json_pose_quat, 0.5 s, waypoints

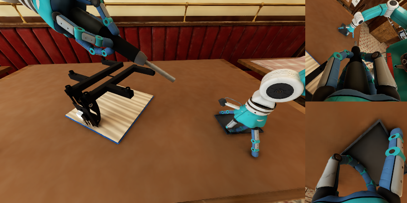R 441 -252 761, 0 0 -100, 31 -95 0, 0, tips 0 -6 110, 91 0 113, 0 5 110, -90 0 114. L 373 150 1073, 0 -88 -47, 0 -47 88, 22, tips 0 17 122, 18 0 123, 0 -18 122, -18 0 123. Base. Head 12 42. Camera 158 18 1118, 73 16 -67, 21 -98 0
{"right": {"position": [0.441, -0.252, 0.761], "rotation": [0.000, 0.987, 0.158, 0.000], "gripper": 0.000, "thumb": [0.000, -0.006, 0.110], "index": [0.091, 0.000, 0.113], "middle": [0.000, 0.005, 0.110], "ring": [-0.090, 0.000, 0.114]}, "left": {"position": [0.373, 0.150, 1.073], "rotation": [0.516, 0.856, -0.001, 0.001], "gripper": 0.022, "thumb": [0.000, 0.017, 0.122], "index": [0.018, 0.000, 0.123], "middle": [0.000, -0.018, 0.122], "ring": [-0.018, 0.000, 0.123]}, "base": [0.000, 0.000, 0.000], "head": [0.211, 0.733]}

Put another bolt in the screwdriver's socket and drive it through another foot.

{"right": {"position": [0.441, -0.253, 0.759], "rotation": [0.001, 0.988, 0.157, -0.001], "thumb": [0.000, -0.004, 0.108], "index": [0.088, 0.000, 0.115], "middle": [0.000, 0.001, 0.107], "ring": [-0.088, 0.000, 0.115]}, "left": {"position": [0.365, 0.108, 1.060], "rotation": [0.519, 0.855, -0.001, 0.001], "gripper": 0.007, "thumb": [0.000, -0.012, 0.101], "index": [-0.024, -0.003, 0.087], "middle": [0.000, 0.022, 0.087], "ring": [0.024, -0.003, 0.087]}, "head": [0.213, 0.732]}
